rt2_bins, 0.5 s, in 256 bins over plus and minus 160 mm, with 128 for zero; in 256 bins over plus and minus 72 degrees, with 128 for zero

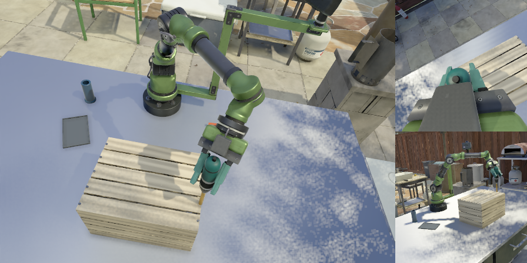R 544 212 333, 67 -24 -70, -34 -94 0, 39. Camera 820 168 840, -64 1 -77, -13 98 12

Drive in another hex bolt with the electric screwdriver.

0 128 128 139 128 128 128 176
